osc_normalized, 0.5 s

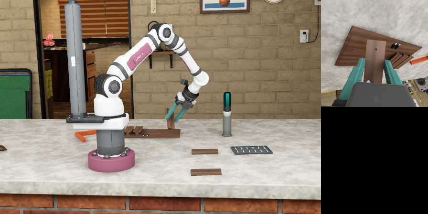R 394 -191 91, 34 54 -77, -47 81 36, 36. Camera -1460 -347 487, 98 11 -18, 11 -99 -2

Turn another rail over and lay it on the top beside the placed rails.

[0.155, 0.258, -0.020, -0.190, 0.432, -0.126, 0.22]
